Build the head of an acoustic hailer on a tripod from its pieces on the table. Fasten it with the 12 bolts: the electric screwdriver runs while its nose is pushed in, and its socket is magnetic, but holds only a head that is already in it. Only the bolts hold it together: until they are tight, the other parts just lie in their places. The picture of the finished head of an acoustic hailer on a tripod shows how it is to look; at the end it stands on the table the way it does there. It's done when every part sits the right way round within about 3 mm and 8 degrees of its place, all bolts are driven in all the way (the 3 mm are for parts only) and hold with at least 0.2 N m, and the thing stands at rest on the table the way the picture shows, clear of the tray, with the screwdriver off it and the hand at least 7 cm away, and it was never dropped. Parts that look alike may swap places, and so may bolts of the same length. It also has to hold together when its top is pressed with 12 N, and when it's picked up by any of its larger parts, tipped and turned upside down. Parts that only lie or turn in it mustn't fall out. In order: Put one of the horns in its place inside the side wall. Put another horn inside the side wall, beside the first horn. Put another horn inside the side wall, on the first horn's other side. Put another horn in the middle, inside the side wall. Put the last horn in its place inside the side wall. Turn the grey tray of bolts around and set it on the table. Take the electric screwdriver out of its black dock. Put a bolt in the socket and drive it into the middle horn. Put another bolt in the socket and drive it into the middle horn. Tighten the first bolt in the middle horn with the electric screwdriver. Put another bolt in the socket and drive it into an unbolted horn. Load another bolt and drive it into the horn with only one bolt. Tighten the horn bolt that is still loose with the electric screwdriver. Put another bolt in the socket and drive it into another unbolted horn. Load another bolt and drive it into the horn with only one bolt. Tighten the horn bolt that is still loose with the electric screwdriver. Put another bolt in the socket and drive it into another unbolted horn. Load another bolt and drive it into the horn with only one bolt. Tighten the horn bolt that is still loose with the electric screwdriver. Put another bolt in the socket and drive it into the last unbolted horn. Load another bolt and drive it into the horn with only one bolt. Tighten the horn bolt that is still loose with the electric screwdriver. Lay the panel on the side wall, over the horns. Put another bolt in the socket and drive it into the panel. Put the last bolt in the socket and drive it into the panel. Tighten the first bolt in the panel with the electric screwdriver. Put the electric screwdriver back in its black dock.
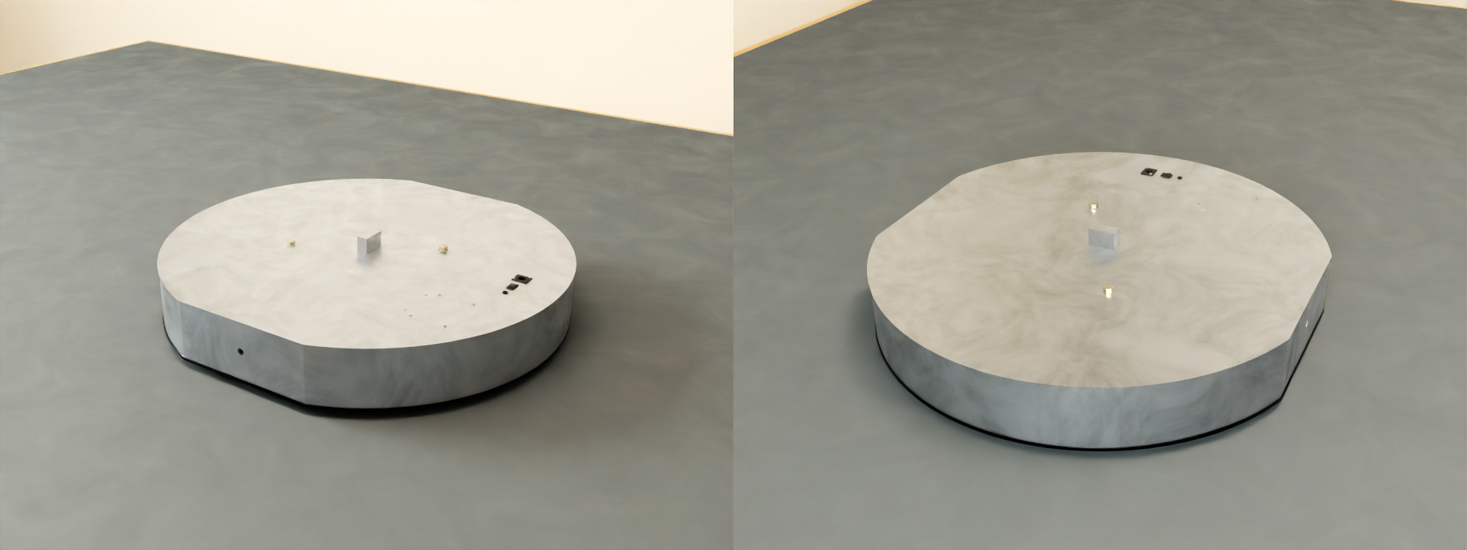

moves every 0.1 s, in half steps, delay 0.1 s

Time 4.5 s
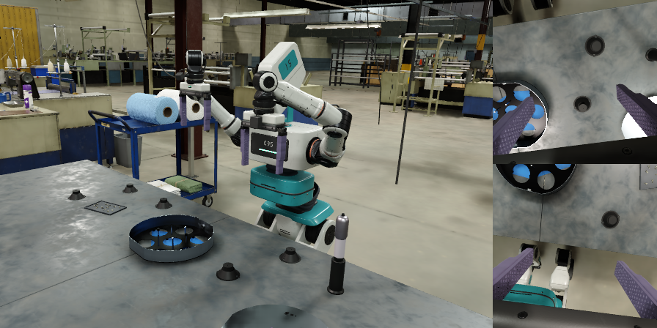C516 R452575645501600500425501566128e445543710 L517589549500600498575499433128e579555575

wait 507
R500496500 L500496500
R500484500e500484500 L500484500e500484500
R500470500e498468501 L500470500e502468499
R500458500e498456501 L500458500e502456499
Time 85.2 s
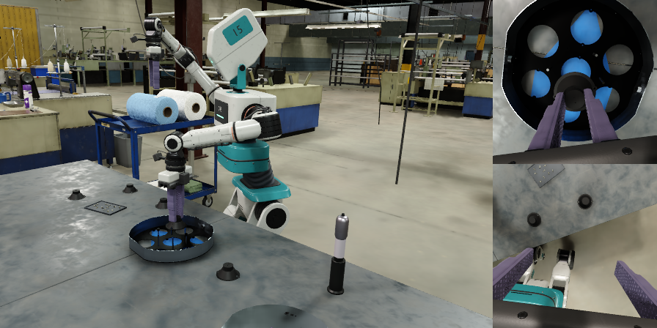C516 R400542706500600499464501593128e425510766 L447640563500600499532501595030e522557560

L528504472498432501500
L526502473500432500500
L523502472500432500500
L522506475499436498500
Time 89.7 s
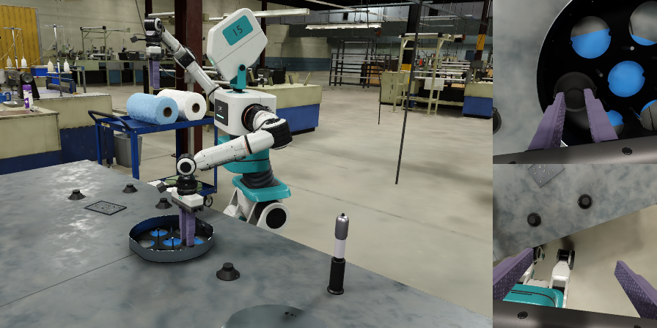C516 R400542705500600499464501593128e425510766 L456655551500600499439501579030e528563560

L501508497
L502506499
hold
hold
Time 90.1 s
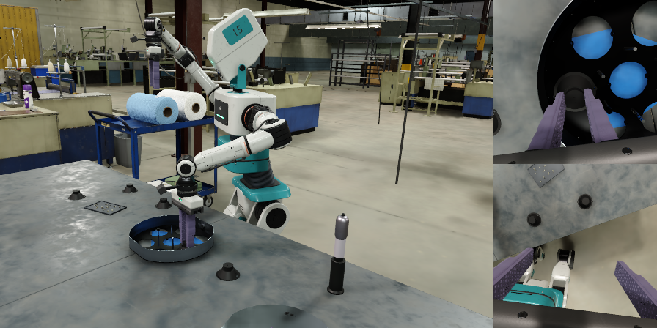C516 R400542706500600499464501593128e425510766 L456656550500600499439500579030e528563560

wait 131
L500500500500500500515
hold
hold
hold
hold
hold
hold
hold
hold
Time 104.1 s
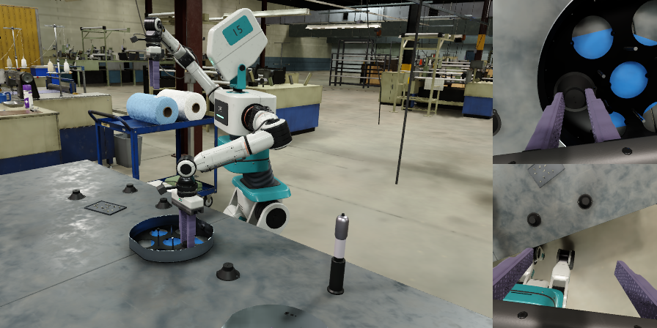C516 R400542705500600499464501593128e425510766 L456656550500600499439500579045e528563560

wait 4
L500494500
L500482500
L502466496
L508454493500500500505
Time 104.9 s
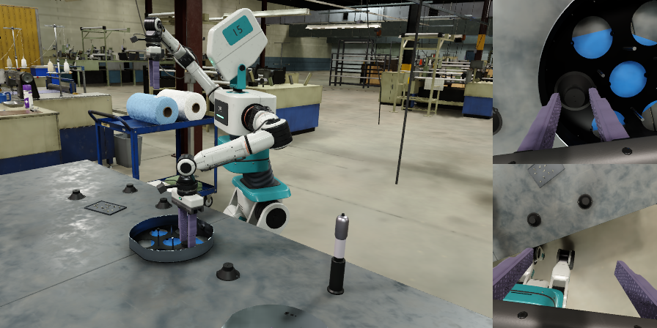C516 R400542705500600499464501593128e425510766 L456653550500600499439501579045e529563560

L519452484
L534458471
L549474457500500500500
L560490448500500500504
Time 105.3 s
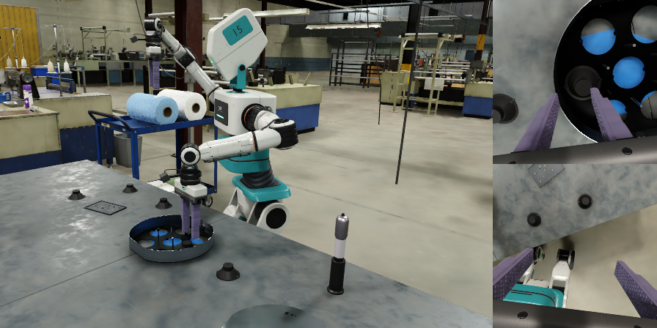C516 R400542706500600499464501593128e425510766 L462644545500600499439501579050e537564562

L569498443
L571500439500500500504
L573502438
L572506441
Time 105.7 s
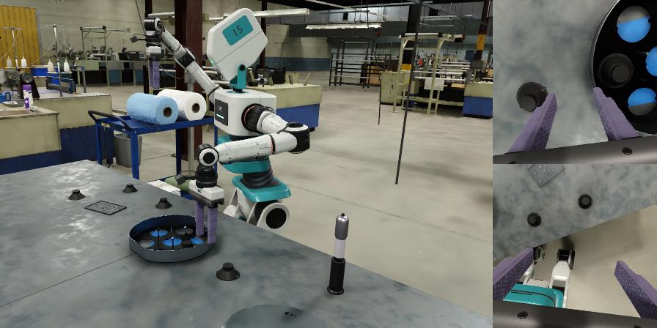C516 R400542706500600499464501593128e425510766 L477643532499600499439500579058e547568565

L563510446
L551514456
L535514470
L520514483499500498505
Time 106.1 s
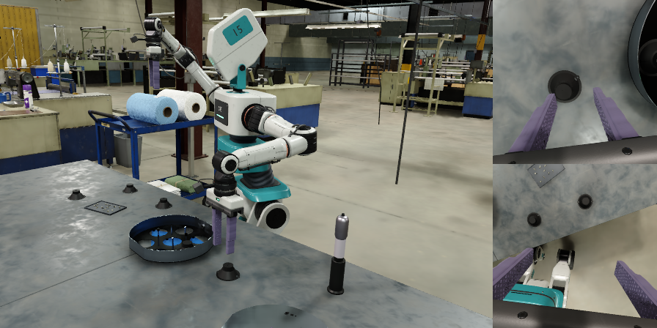C516 R400542705500600499464501593128e425510766 L490645521499600499439500579058e551569566

L509512492
L502506496
hold
hold
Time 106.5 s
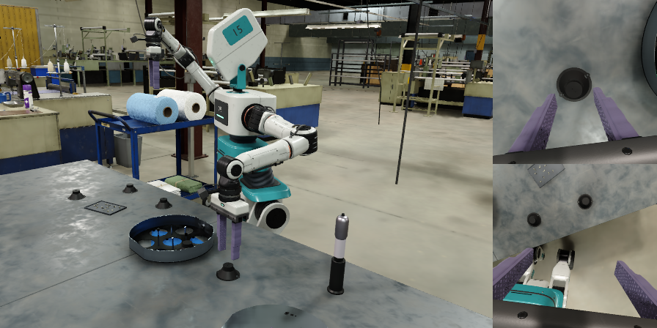C516 R400542706500600499464501593128e425510766 L492647520500600499439501579063e551569566

L500500500500500500497
hold
hold
L500500500500500500507
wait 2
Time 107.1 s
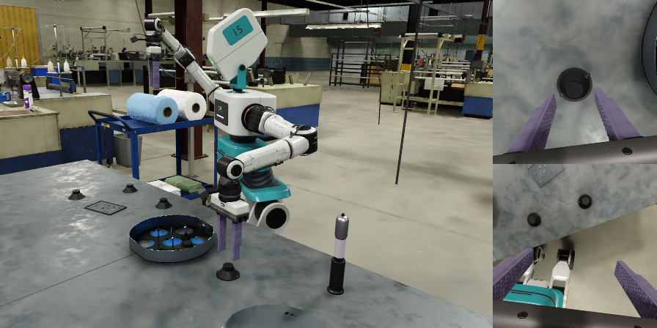C516 R400542705500600499464501593128e425510766 L492647520500600499439501579060e551569566

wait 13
L500506500
L500514500
L500524500
L499530498
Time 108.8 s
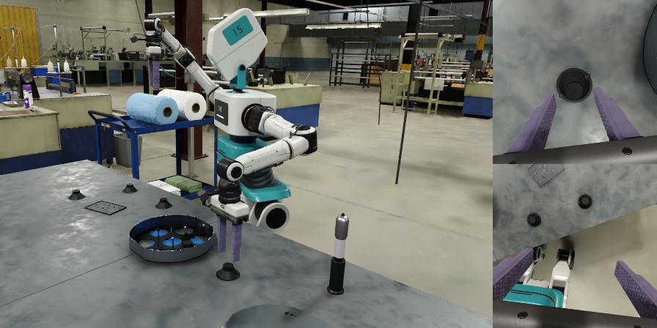C516 R400542706500600499464501593128e425510766 L492650520500600499439501579060e550568566

L499534498
L498534501
L500526500
L499516498
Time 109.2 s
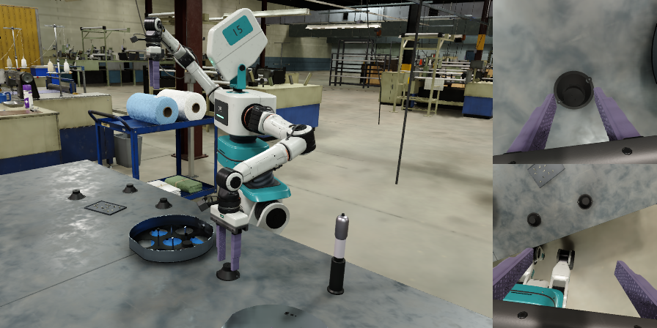C516 R400542705500600499464501593128e425510766 L491657519500600499439501579060e548568565

L499508498
hold
hold
L500500500500500500462
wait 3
